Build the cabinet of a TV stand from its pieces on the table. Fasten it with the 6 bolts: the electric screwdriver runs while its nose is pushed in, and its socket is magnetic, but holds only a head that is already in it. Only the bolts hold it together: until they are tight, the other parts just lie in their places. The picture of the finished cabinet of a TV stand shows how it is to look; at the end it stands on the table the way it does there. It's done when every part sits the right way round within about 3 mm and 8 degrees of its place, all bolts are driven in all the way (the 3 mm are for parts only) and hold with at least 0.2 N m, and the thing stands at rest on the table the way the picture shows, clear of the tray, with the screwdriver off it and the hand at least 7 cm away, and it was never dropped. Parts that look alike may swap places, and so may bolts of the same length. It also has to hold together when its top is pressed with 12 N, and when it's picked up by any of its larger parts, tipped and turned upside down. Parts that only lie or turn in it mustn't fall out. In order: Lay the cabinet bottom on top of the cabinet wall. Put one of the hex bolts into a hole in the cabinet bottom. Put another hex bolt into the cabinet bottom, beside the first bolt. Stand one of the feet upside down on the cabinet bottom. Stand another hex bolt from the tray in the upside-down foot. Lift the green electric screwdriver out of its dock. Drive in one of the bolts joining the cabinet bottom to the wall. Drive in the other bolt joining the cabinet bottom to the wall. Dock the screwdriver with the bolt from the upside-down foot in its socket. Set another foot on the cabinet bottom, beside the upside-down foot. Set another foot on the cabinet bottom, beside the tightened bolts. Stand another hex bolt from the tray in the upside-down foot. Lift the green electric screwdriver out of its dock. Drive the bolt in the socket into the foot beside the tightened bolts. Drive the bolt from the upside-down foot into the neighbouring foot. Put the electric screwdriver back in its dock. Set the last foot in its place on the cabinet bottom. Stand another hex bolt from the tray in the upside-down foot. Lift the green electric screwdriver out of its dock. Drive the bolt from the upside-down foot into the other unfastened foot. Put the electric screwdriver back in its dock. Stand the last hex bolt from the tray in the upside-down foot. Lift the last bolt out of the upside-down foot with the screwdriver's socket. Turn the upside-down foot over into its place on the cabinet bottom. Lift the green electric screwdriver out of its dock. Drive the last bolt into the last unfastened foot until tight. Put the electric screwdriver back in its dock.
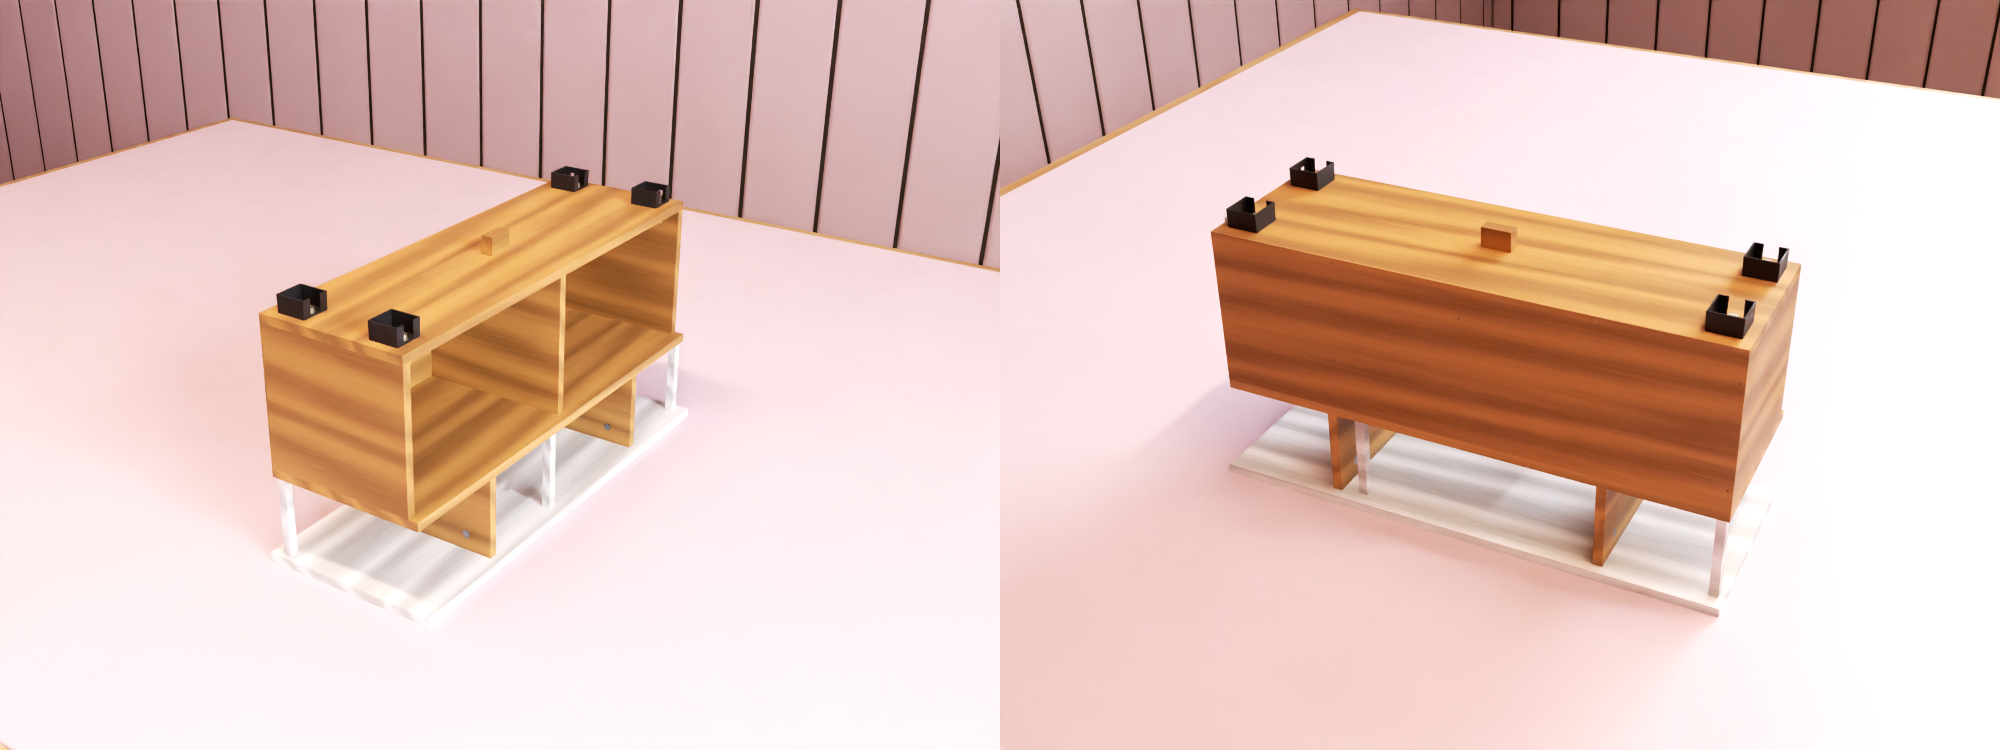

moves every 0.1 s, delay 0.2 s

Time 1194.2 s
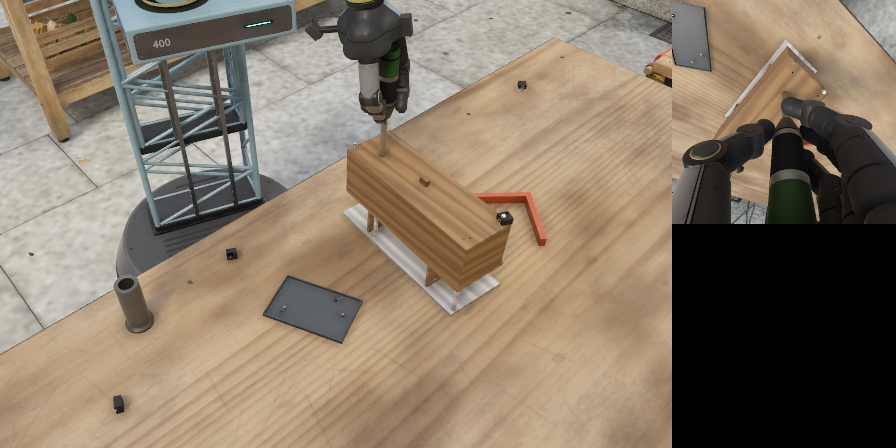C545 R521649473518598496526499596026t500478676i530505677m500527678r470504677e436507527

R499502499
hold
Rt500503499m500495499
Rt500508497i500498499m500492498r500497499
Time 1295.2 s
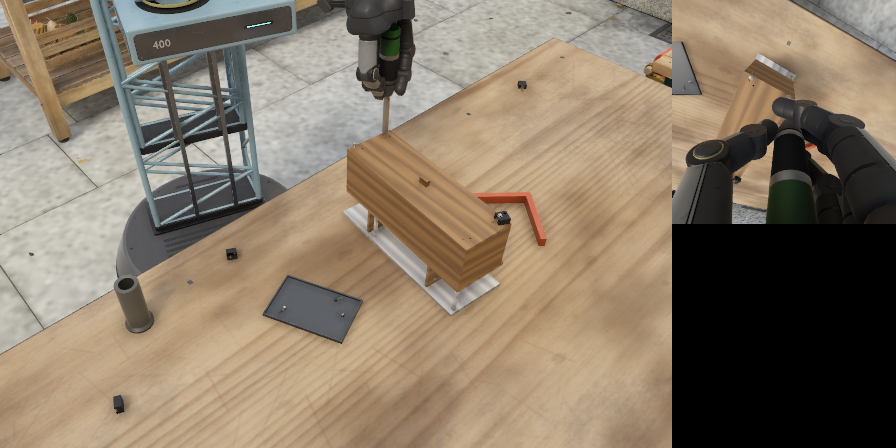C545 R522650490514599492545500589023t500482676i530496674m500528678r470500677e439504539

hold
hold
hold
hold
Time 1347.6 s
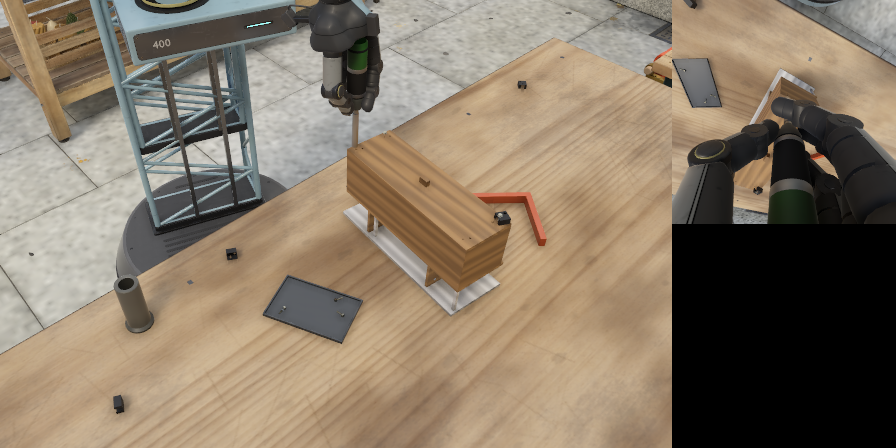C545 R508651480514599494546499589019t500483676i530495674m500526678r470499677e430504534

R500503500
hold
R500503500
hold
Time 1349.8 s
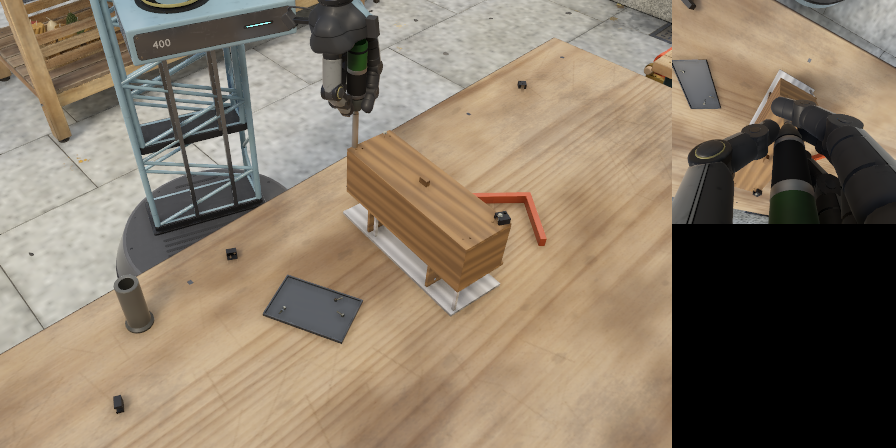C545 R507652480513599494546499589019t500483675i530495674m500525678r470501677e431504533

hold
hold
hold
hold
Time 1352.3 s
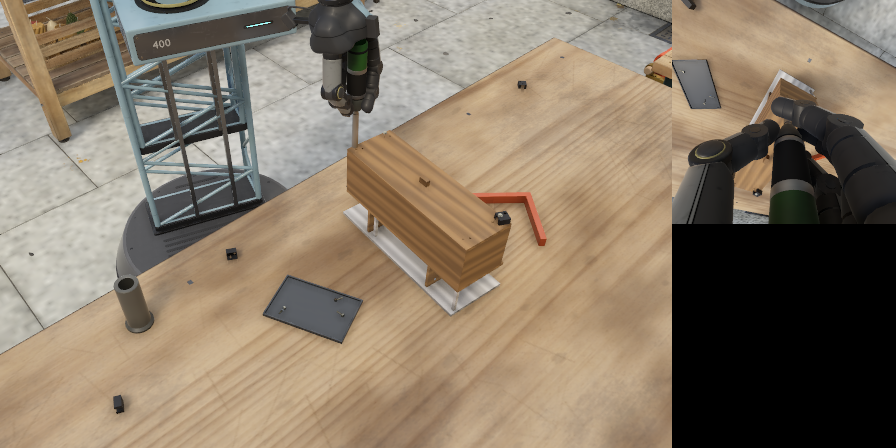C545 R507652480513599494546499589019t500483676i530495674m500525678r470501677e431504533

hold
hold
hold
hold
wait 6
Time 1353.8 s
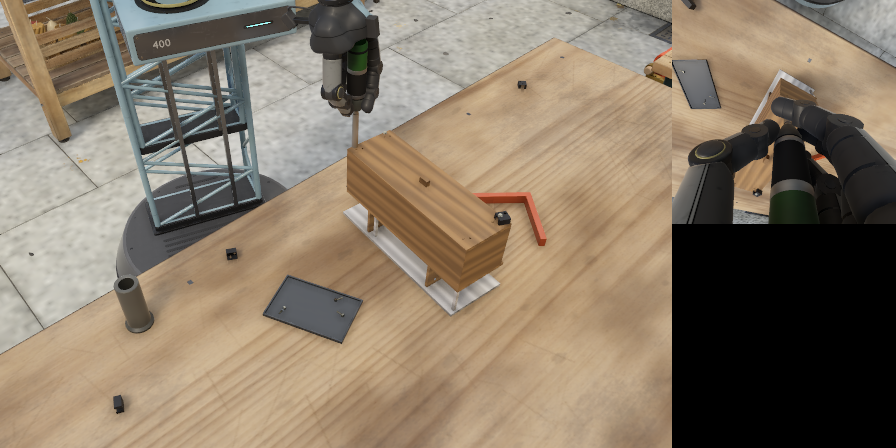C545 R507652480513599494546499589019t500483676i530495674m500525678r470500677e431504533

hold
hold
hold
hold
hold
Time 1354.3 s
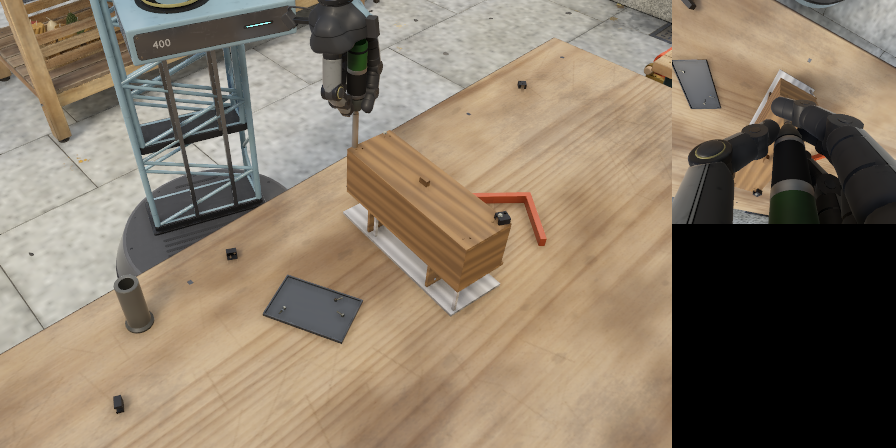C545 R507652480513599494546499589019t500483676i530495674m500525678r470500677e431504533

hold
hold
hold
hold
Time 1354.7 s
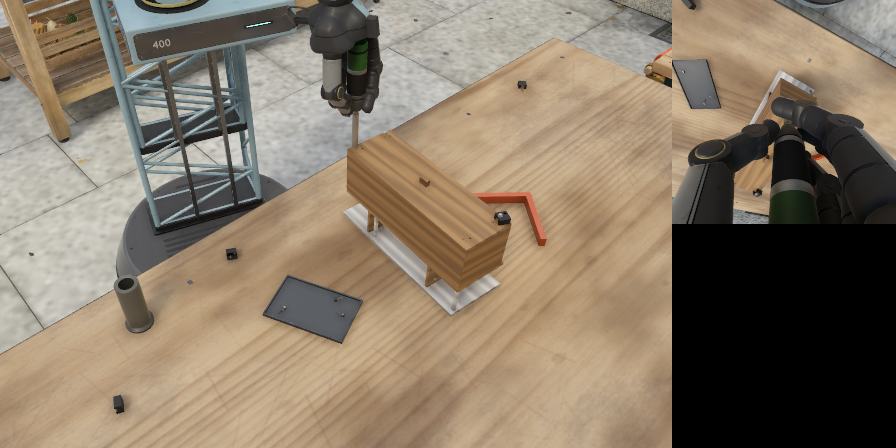C545 R507652480513599494546499589019t500483676i530495674m500525678r470500677e431504533

hold
hold
hold
hold
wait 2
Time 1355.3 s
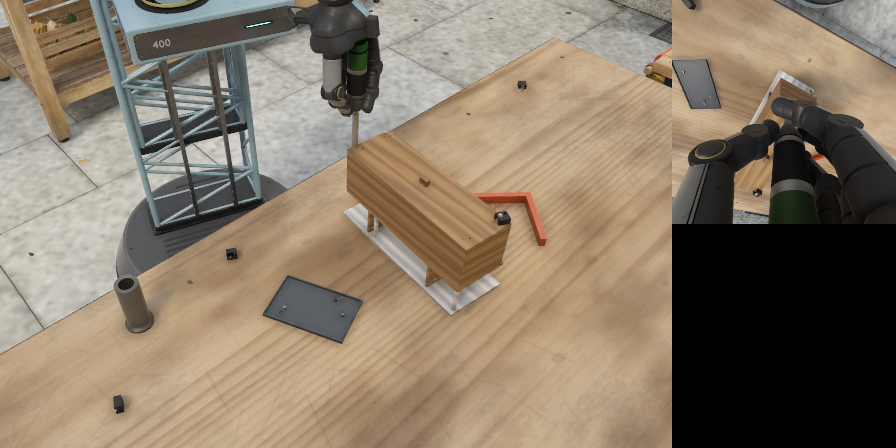C545 R507652480513599494546499589019t500483676i530495674m500525678r470500677e431504533

hold
Rr500493496
hold
hold
hold
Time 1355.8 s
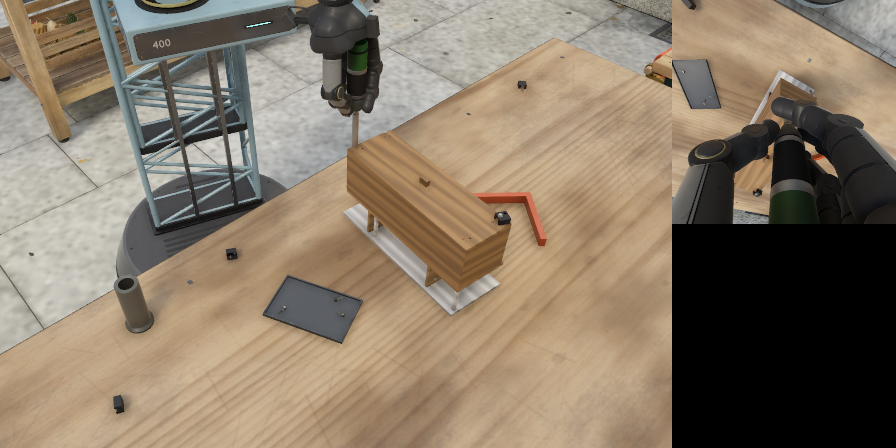C545 R507652480513599494546499589019t500483676i530495674m500525678r470500677e431504533

hold
hold
hold
hold
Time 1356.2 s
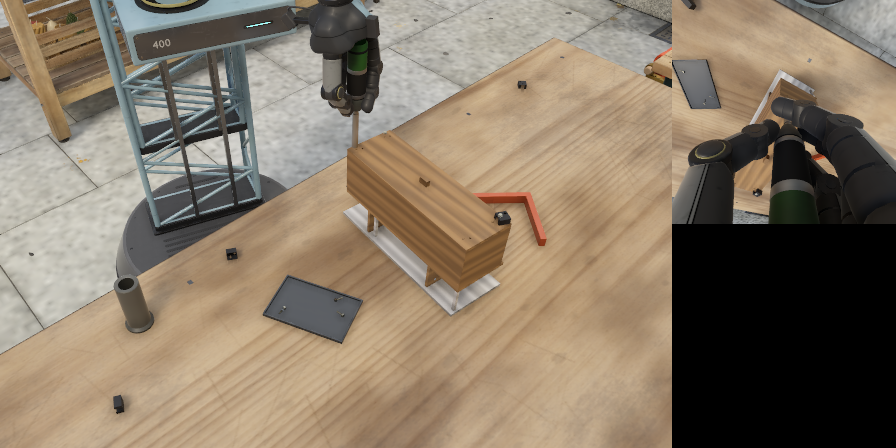C545 R507652480513599494546499589019t500483676i530495674m500525678r470500677e431504533

hold
Rm500483495
hold
hold
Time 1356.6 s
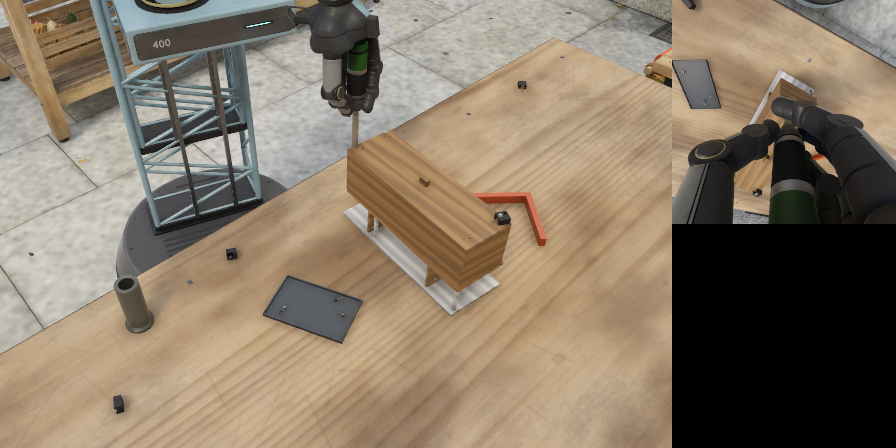C545 R507652480513599494546499589019t500483676i530495674m500525678r470500677e431504533

R500501500
R500499501
R498498498502500498500
R496499493507500496500
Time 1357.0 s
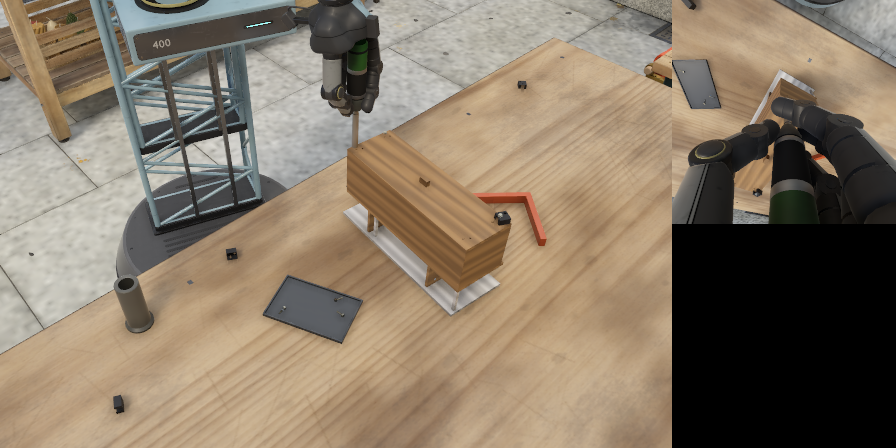C545 R507651480513599494546499589019t500483676i530495674m500525678r470500677e430504534

R493502487512500494500
R492503482516500493500
R491504480518500492500i500499500m500482495r500492497e475519449
R491507480519500491500m500482494
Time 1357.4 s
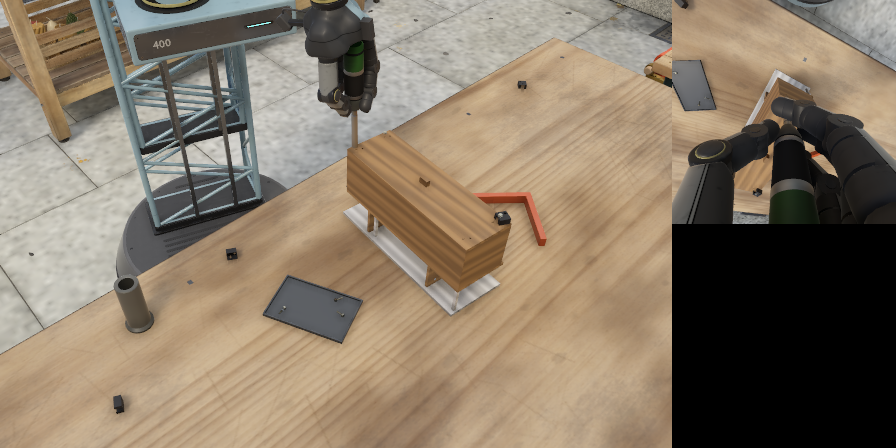C545 R506651477519598505545487588019t500483676i530495674m500525678r470501677e425506525

R491508481518500491500
R493508484516500493500r500491496
R495505488512500495500m500481494
R497501493
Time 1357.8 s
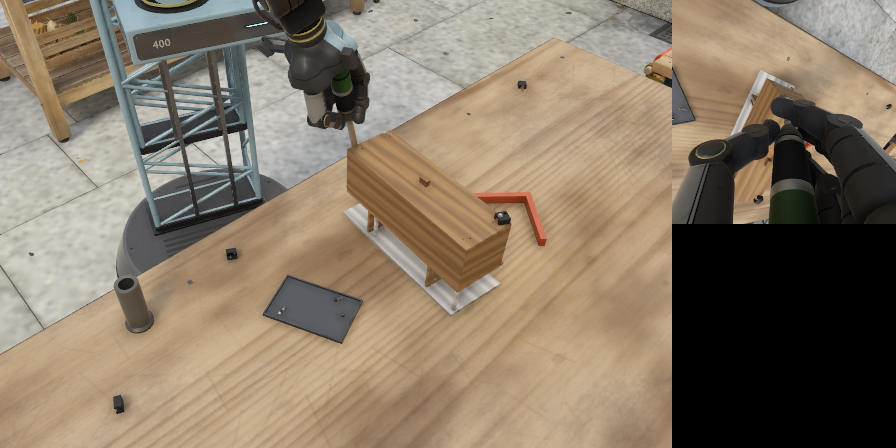C545 R503653470530591529542460582019t500484676i530494674m500526678r470501677e415516505

R498498498
R500496500
R500495498m500482494
R499495497
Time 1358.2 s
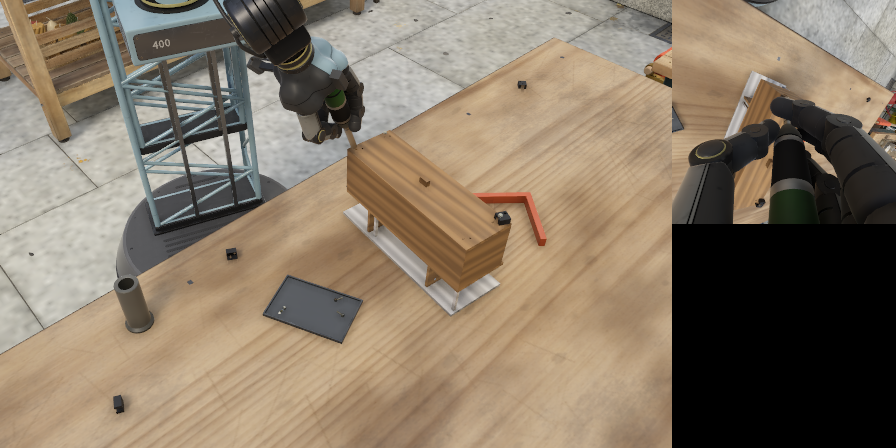C545 R502654468533587536540452578019t500483676i530494674m500525678r470500677e413518501

R498494498
R498494499
R499495498
hold
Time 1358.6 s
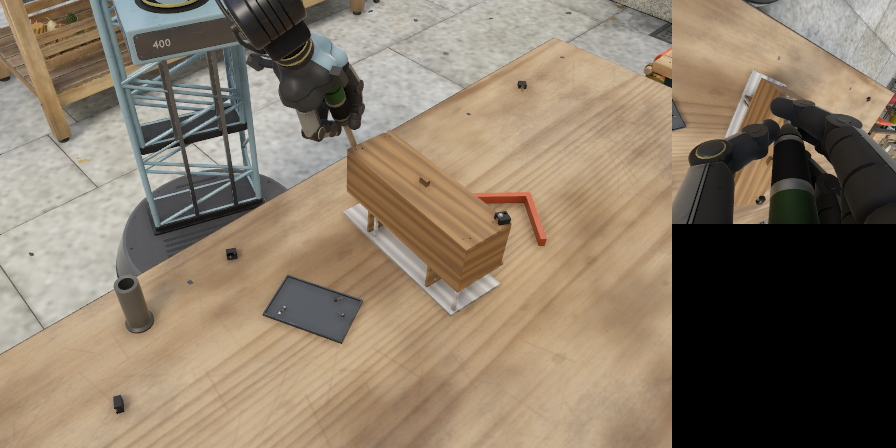C545 R501652467533587536540453578019t500483676i530494674m500525678r470500677e412518502

hold
hold
hold
hold
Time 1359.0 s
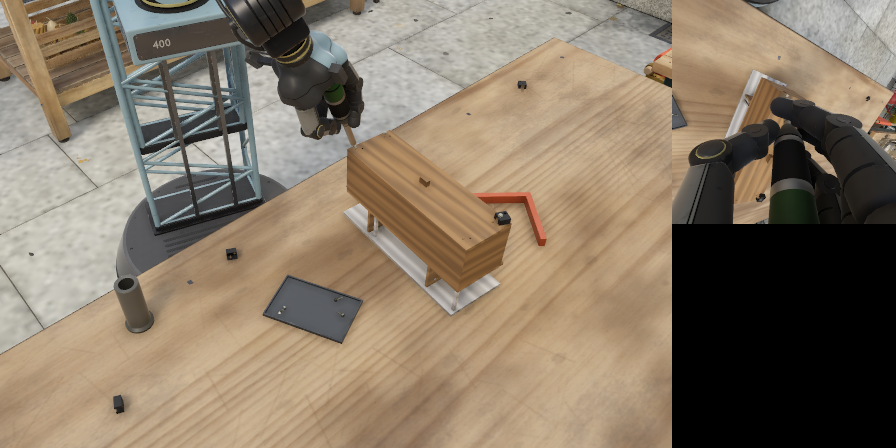C545 R501651467533587536540453578019t500483676i530494674m500525678r470500677e412518502

hold
hold
hold
hold
hold
hold
hold
hold
hold
hold
hold
hold
hold
hold
hold
hold
hold
hold
hold
hold
hold
hold
hold
hold
hold
hold
hold
hold
Rr500491495
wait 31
R500498500
R500494498
R502489496
R511488492499500500500
R524490488498500501500
R536493482495500503500
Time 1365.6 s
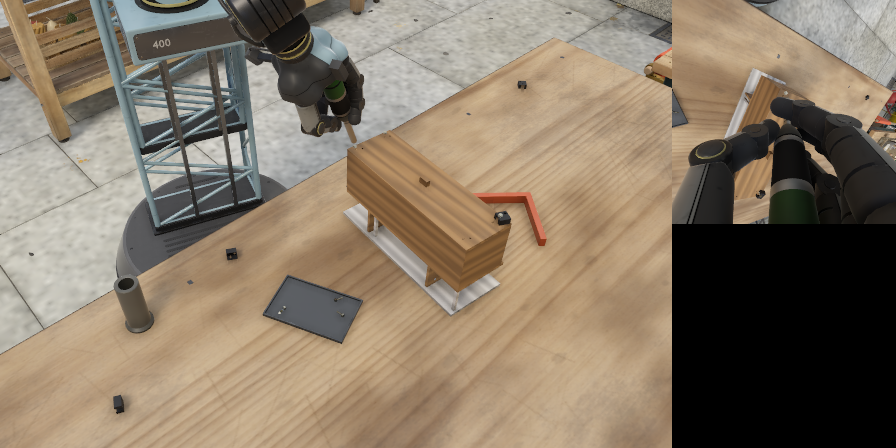C545 R503648465533587535541453578019t500483676i530494674m500525678r470500677e413517503

R542494478492500504500
R544494477490500504500
R544494477489500505500
R545494477488501505500
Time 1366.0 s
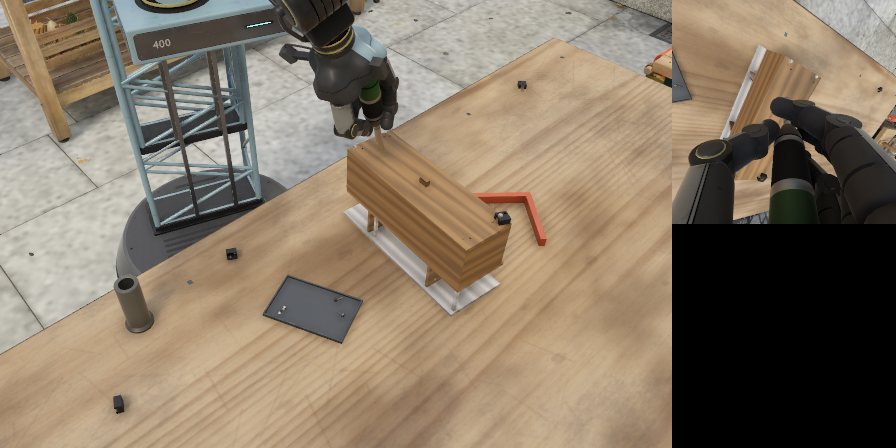C545 R518646456528592528542462582019t500483676i530494674m500525678r470500677e424520500

R546493477488501505500
R545493477488500505500
R545494477488500505500
R545496477488500504500
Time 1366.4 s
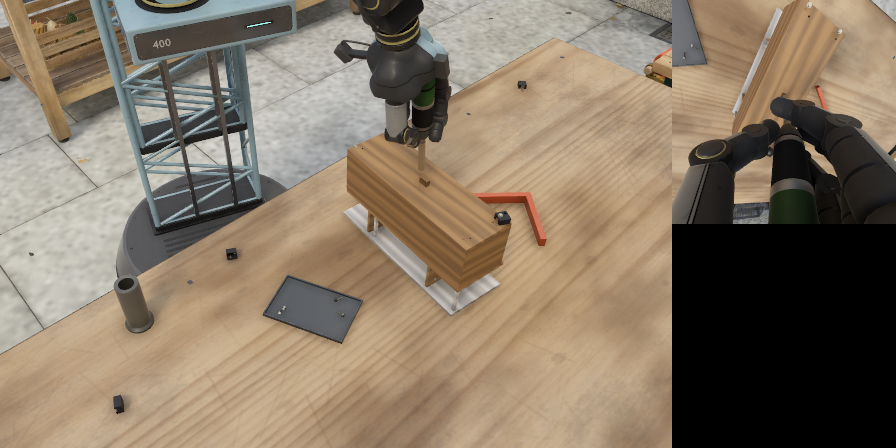C545 R537644446521597514545478587019t500483676i530494674m500525678r470500677e440523498

R545496478488500504500
R543496478490501504500
R540496479492501503500
R531498483495500501500
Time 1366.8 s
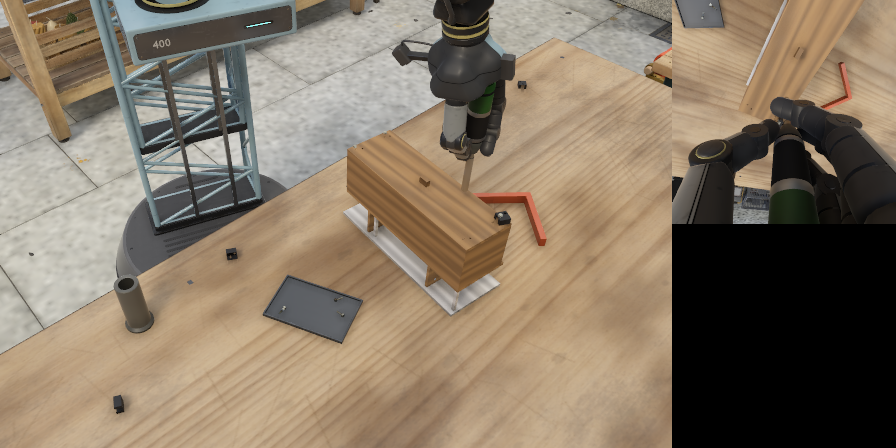C545 R555642437514599500546493589019t500483676i530494674m500525678r470500677e456530497

R520500488497500500500
R509502495
R503503498
hold
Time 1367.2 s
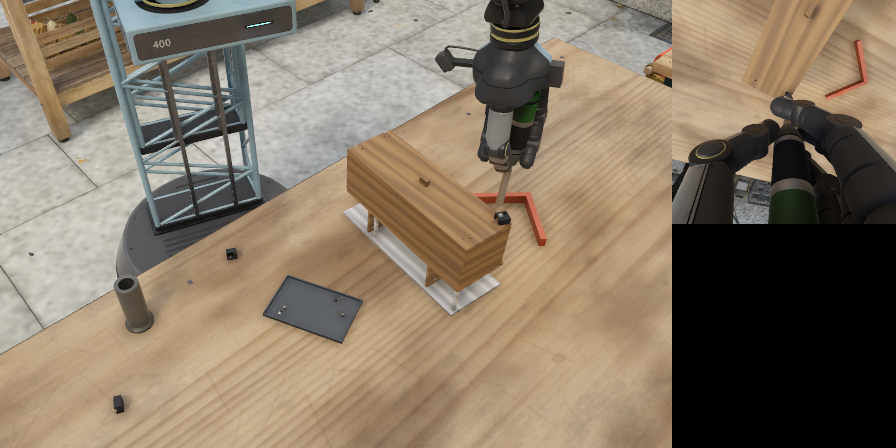C545 R564643431513599496546498589019t500483676i530494674m500525678r470500677e464536495

hold
R499499500
hold
hold
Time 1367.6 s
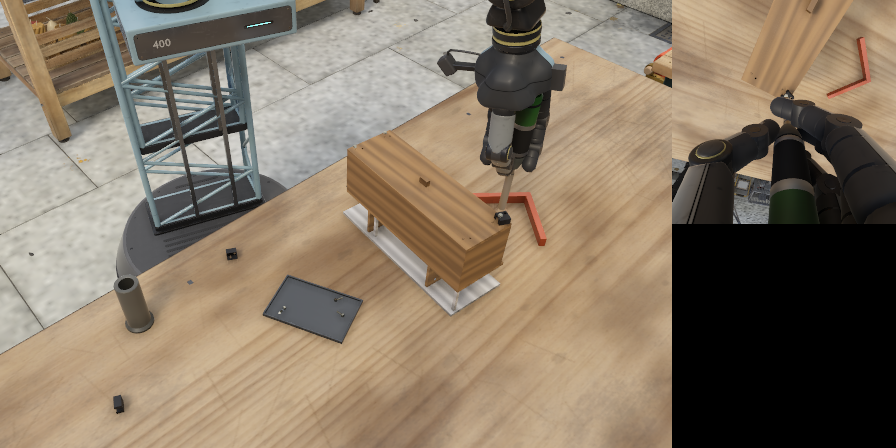C545 R564644431513599495546498589019t500483676i530494674m500525678r470500677e464536494

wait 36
Rr500492496
hold
hold
hold
hold
hold
hold
hold
hold
hold
hold
hold
hold
hold
hold
hold
hold
hold
hold
hold
hold
hold
hold
hold
hold
hold
hold
hold
hold
hold
hold
R500501500
R501503500
R501504500
R501503500
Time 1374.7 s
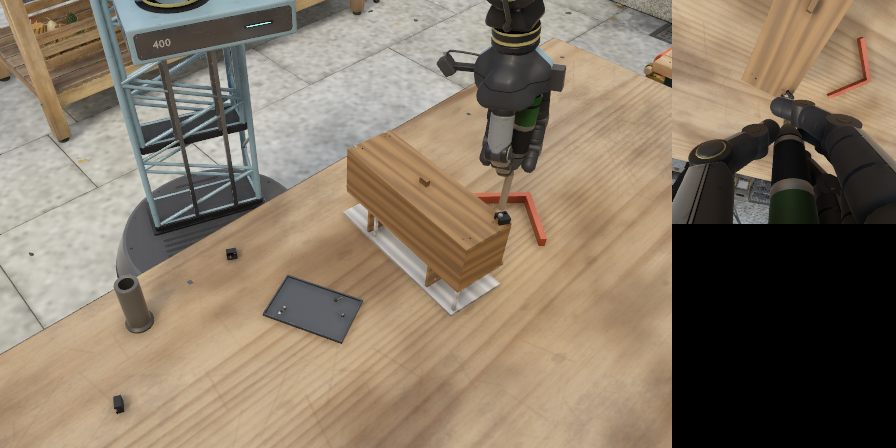C545 R564645431513599495546498589019t500483676i530494674m500525678r470500677e464536494

R500502501
R500502501
R500502501
hold
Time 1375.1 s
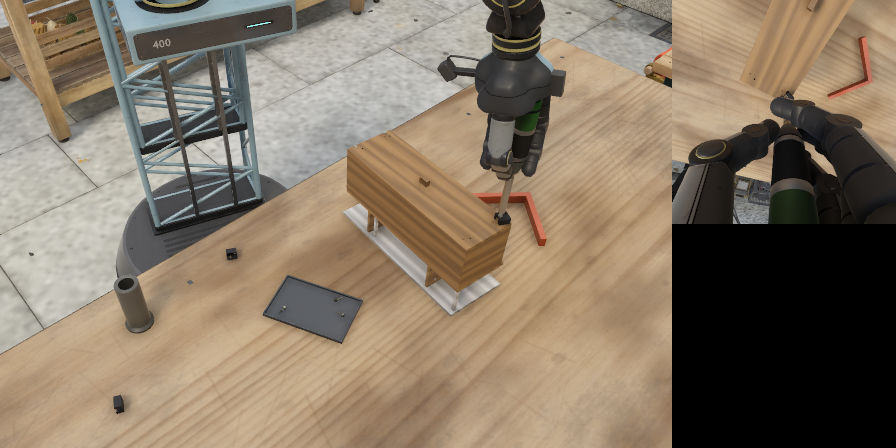C545 R565646431513599495546498589019t500483676i530494674m500525678r470500677e465537494

hold
R500499500
hold
hold
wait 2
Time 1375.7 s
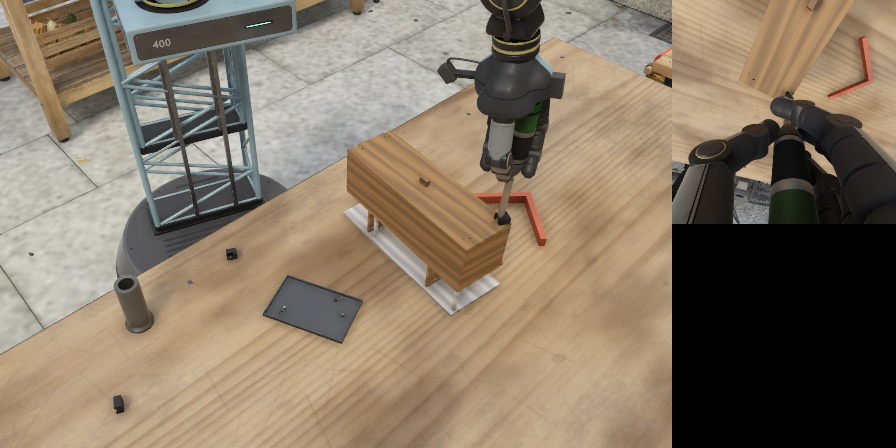C545 R565647431513599495546498589019t500483676i530494674m500525678r470500677e465537494

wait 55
R499499501
R499500500
R499501500
R499501500
R499501501500503500500
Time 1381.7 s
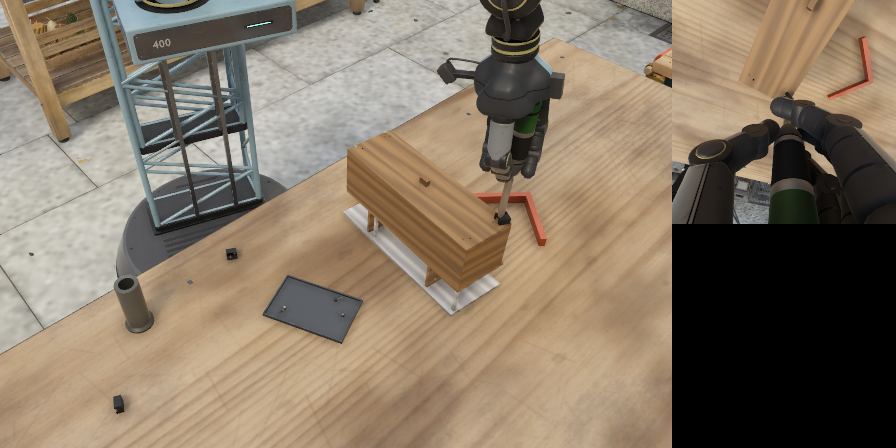C545 R565647431513599495546498589019t500483676i530494674m500525678r470500677e465537494

R499501501500511500500
R500501502500517500500
R500501502500519500500
R500501502500519500500
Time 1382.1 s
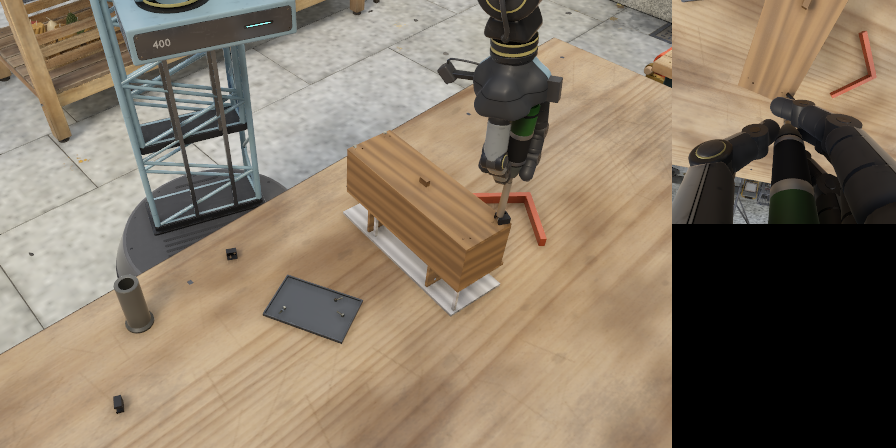C545 R564648432512599494558498582019t500483676i530494674m500525678r470500677e466536496

R500501502500519500500
R500501502500520500500
R500501502500520500500
R500500501500516500500
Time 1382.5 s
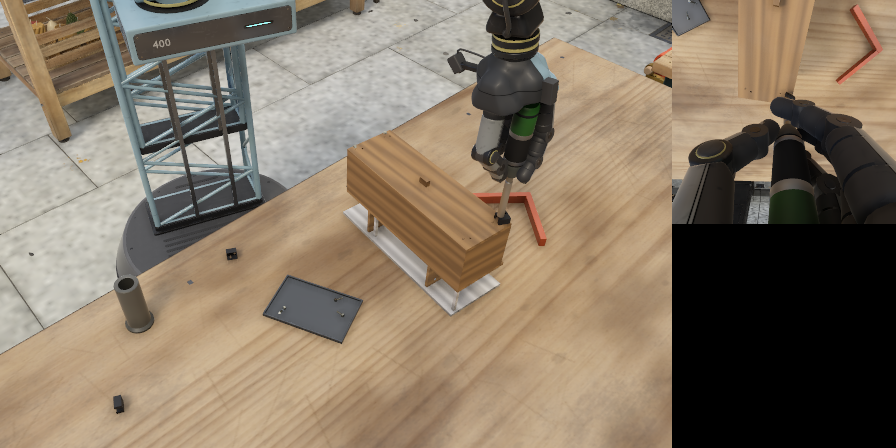C545 R565648432511599490578498563019t500483676i530494674m500525678r470500677e470535500

R500500501500508500500
hold
R500501500
R500501500
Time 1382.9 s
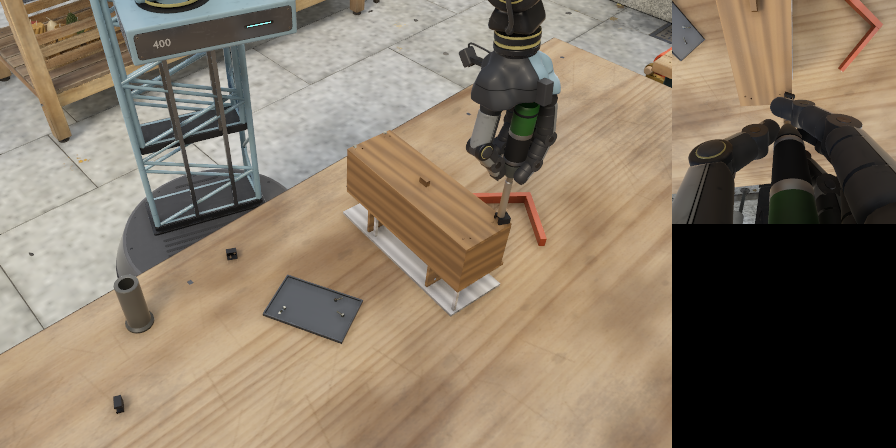C545 R565648433509599489586497551019t500483676i530494674m500525678r470500677e471534502

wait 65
R500500500
R500499500
R500498500
R500497500
R500495500
R500494500
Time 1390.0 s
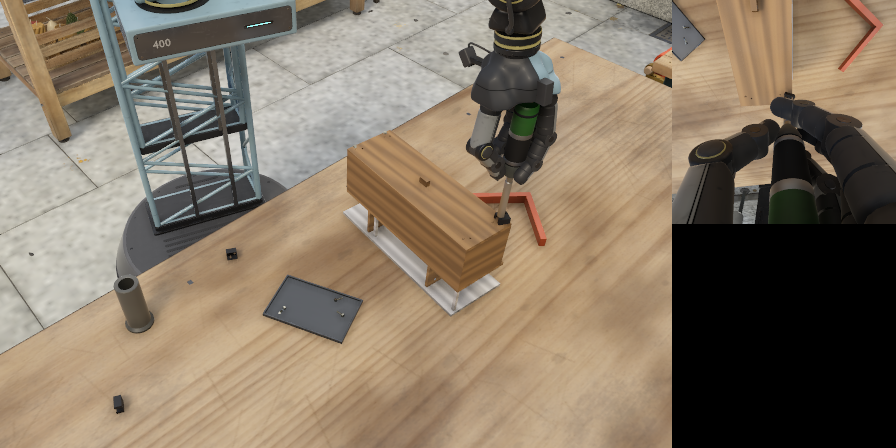C545 R565648433509599489586498551019t500483676i530494674m500525678r470500677e471534502

R499494500
R499494501
R499494501
R500494500
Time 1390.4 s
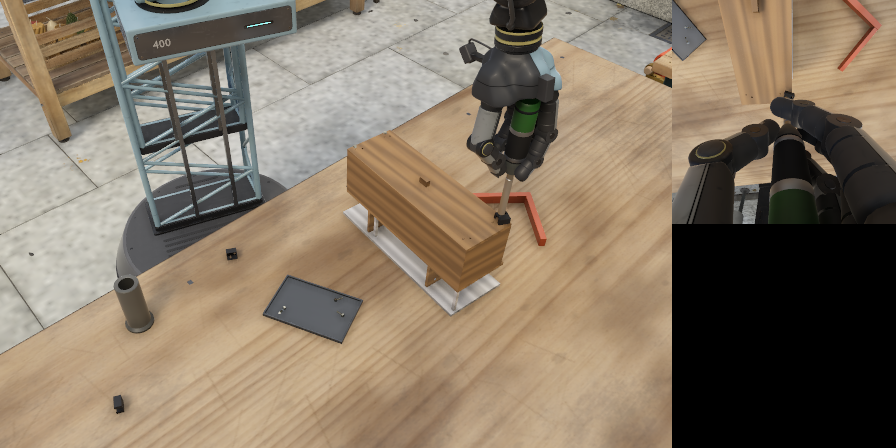C545 R564646432509599489586498551019t500483676i530494674m500525678r470500677e471534502

R500494500
R500495500
R500495500
hold
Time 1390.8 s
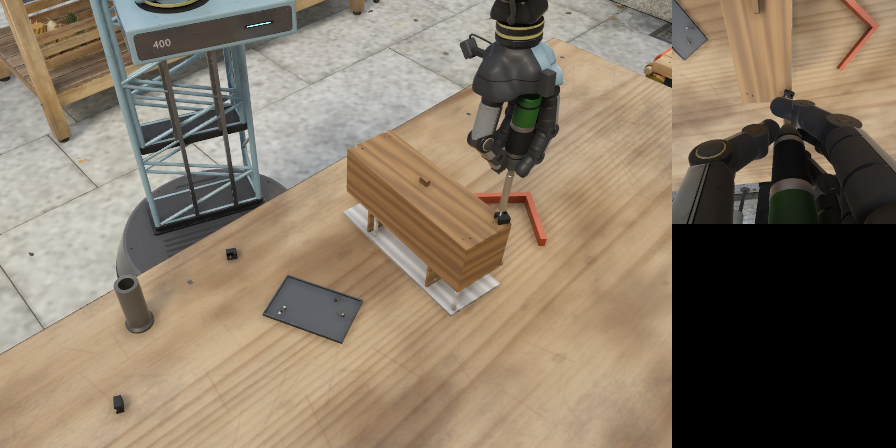C545 R564644433509599489586498551019t500483676i530494674m500525678r470500677e470533503

R500497499
hold
hold
hold
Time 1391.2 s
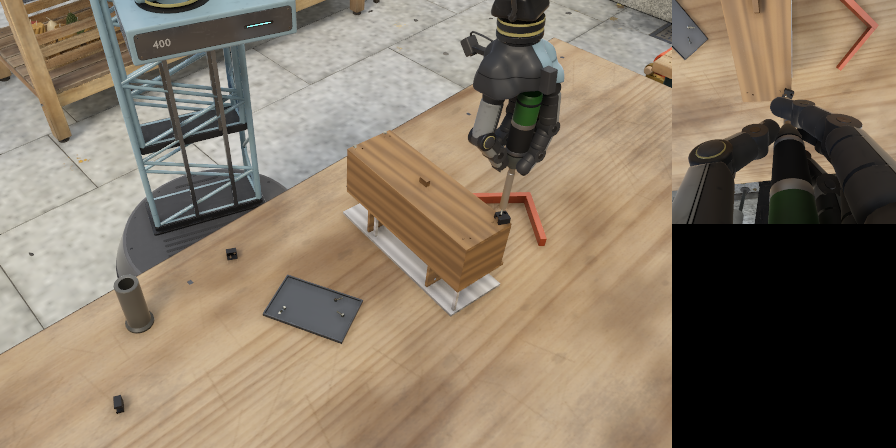C545 R565643432509599489586498551019t500483676i530494674m500525678r470500677e470533503

hold
hold
hold
hold
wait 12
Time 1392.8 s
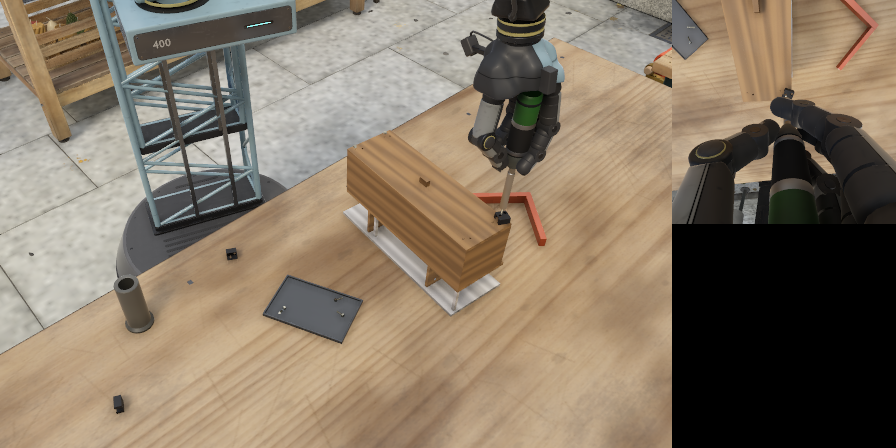C545 R565643432509599489586498551019t500483676i530494674m500525678r470500677e470533503

hold
hold
hold
hold
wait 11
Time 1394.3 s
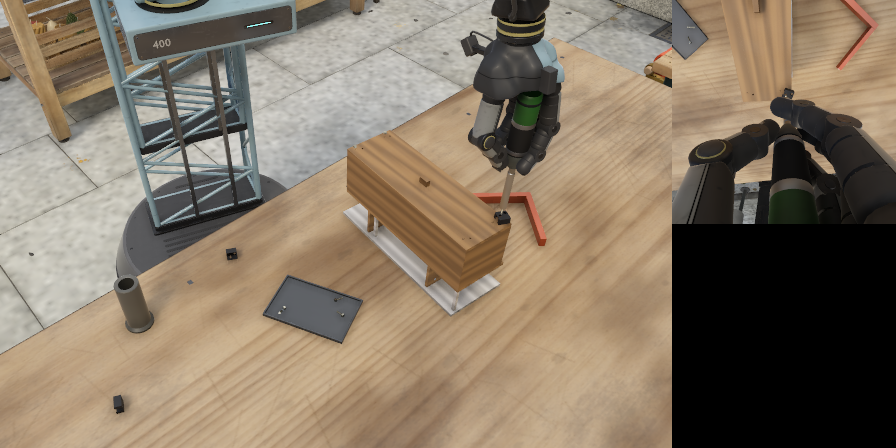C545 R565643432509599489586498551019t500483676i530494674m500525678r470500677e470533503

hold
hold
hold
hold
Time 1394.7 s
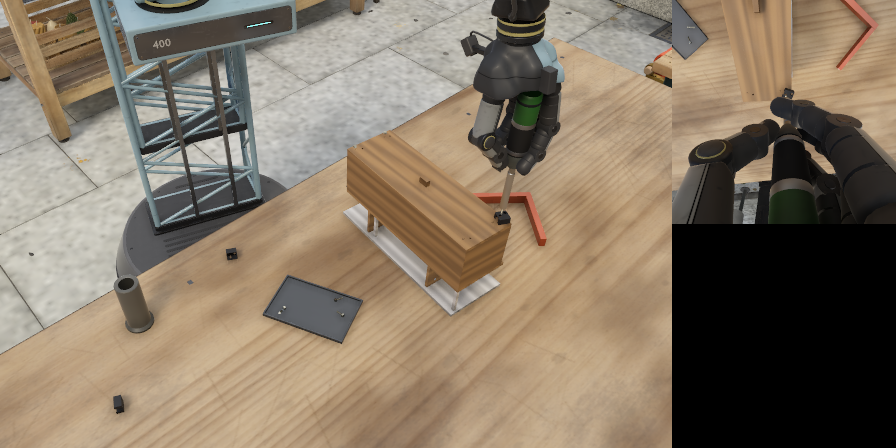C545 R565643432509599489586498551019t500483676i530494674m500525678r470500677e470533503

hold
hold
hold
hold
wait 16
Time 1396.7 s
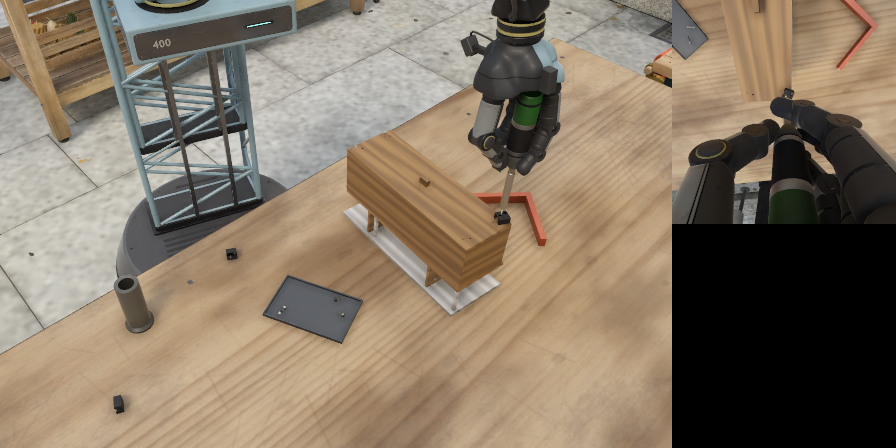C545 R565643432509599489586498551019t500483676i530494674m500525678r470500677e470533503

hold
hold
hold
hold
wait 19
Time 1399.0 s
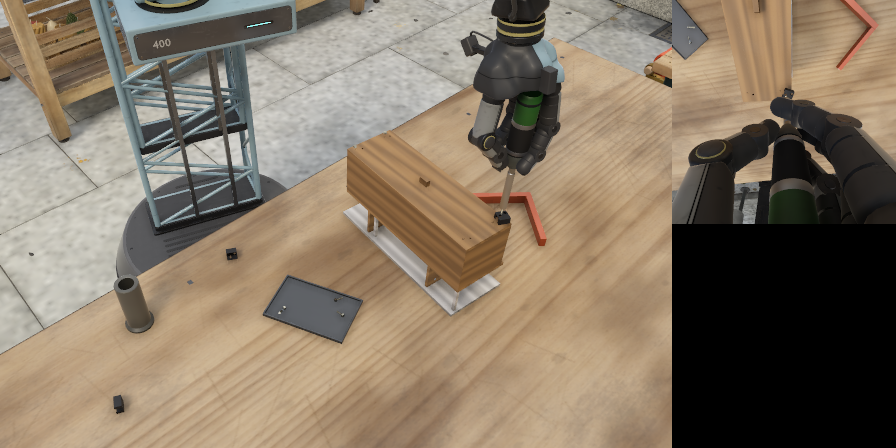C545 R565643432509599489586498551019t500483676i530494674m500525678r470500677e470533503

hold
hold
hold
hold
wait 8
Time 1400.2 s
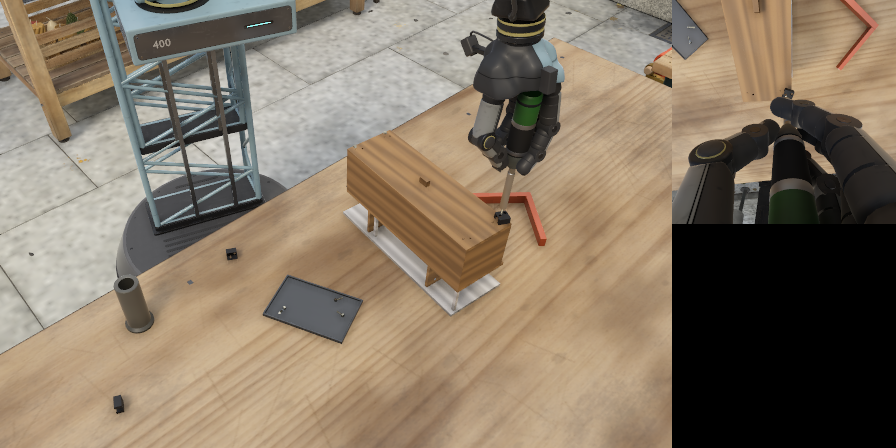C545 R565643432509599489586498551019t500483676i530494674m500525678r470500677e470533503

hold
hold
hold
hold
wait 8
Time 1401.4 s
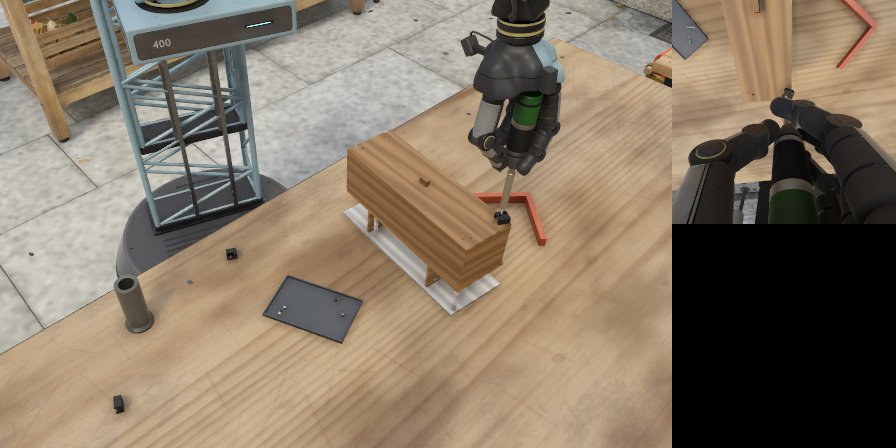C545 R565643432509599489586498551019t500483676i530494674m500525678r470500677e470533503

hold
hold
hold
hold
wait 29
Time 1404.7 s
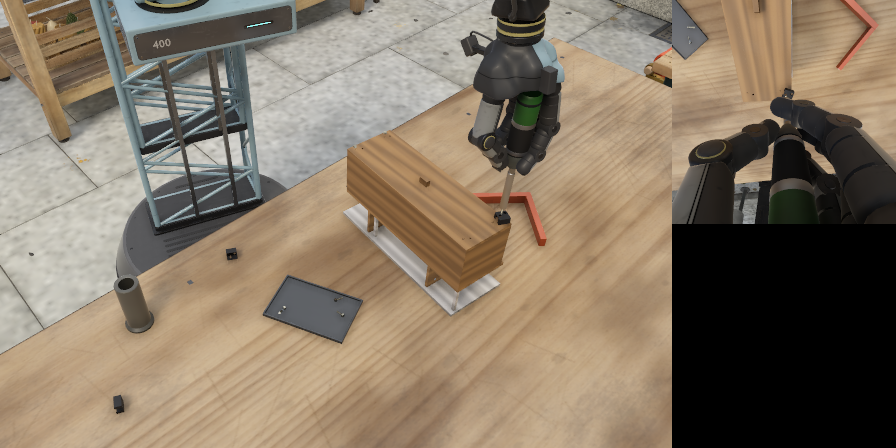C545 R565643432509599489586498551019t500483676i530494674m500525678r470500677e470533503

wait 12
R498498501
R497495500
R491494499
R479496497
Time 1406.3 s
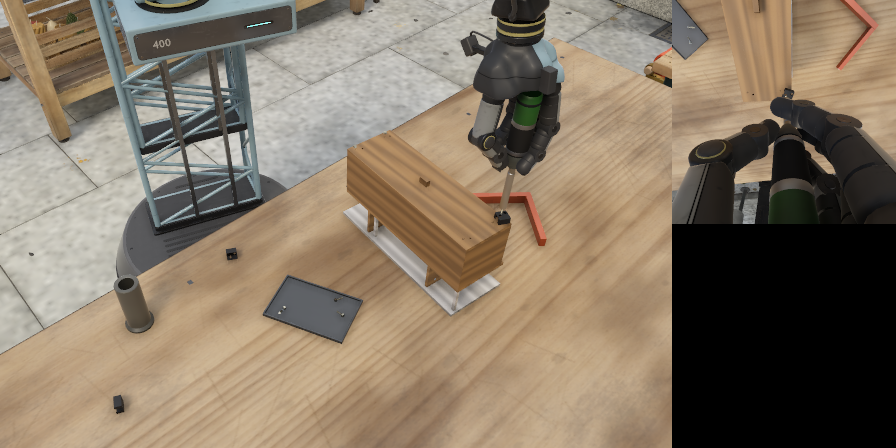C545 R564643433509599489586498551019t500483676i530494674m500525678r470500677e470532503

R466500495
R456501493500499500500
R452501493
R451502493500498500500
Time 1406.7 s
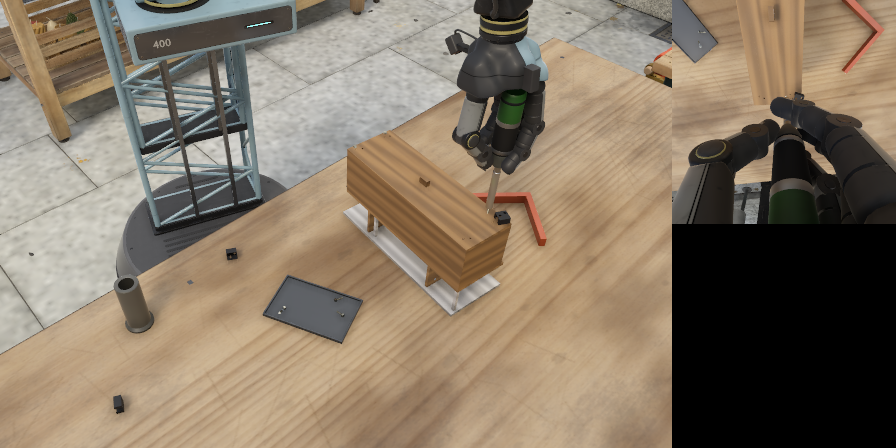C545 R555643431509599489586498551019t500483676i530494674m500525678r470500677e462528504

R451502493
R451503492500498501500
R451503493501498501500
R451502493501497500500
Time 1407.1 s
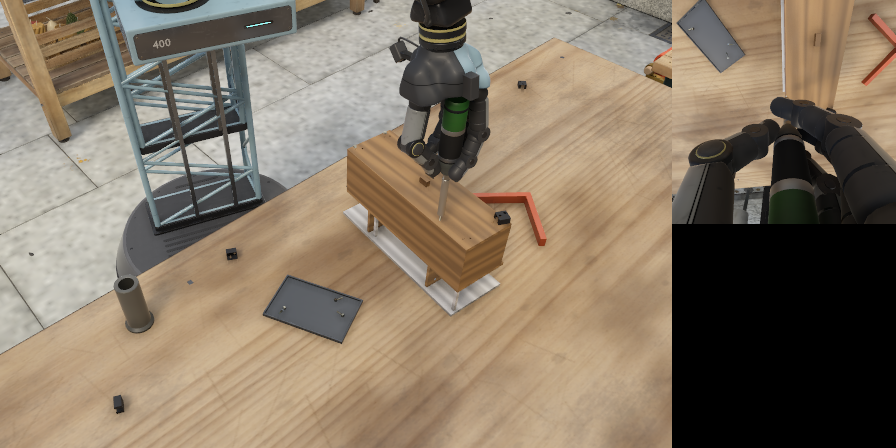C545 R537644429510599489585498553019t500483676i530494674m500525678r470500677e453523505

R451502493500497500500
R450501493
R451502494500498501500
R451501492501498501500
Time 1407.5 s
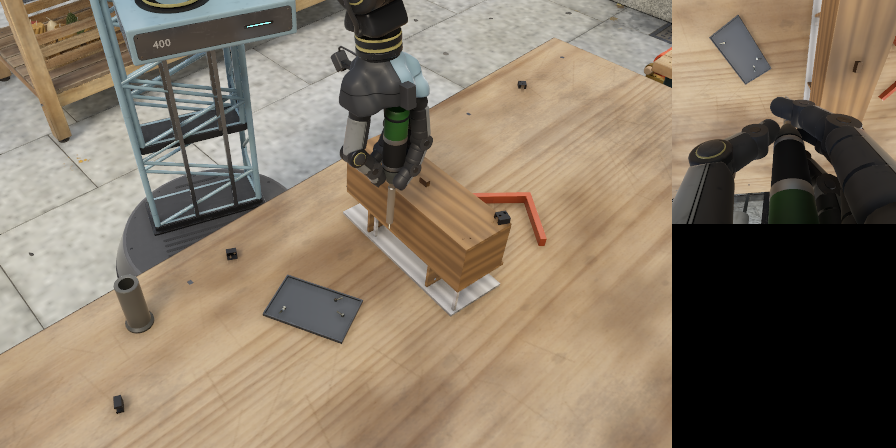C545 R514645425510599489583498556019t500483676i530494674m500525678r470500677e440517507

R450502492501498500500
R450502493500498500500
R449503494500497501500
R450504493500497501500
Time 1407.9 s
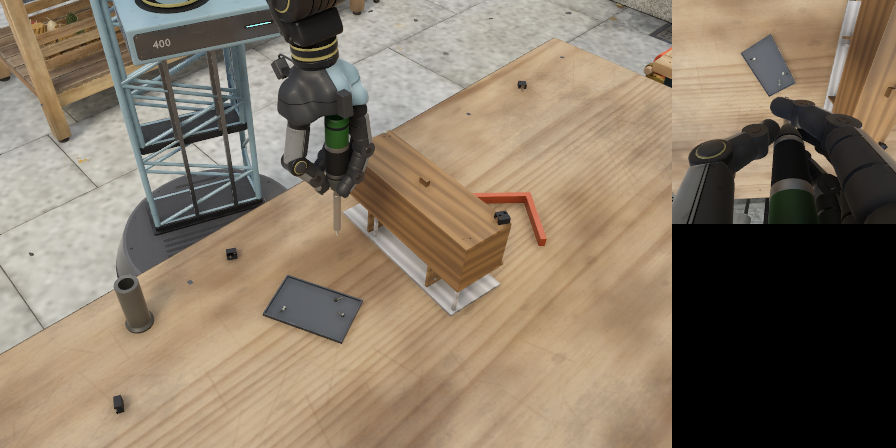C545 R494647423510599490581497559019t500483676i530494674m500525678r470500677e430515509

R450504491500498500500
R450503493500498500500
R451502493500498500500
R452502493500498501500
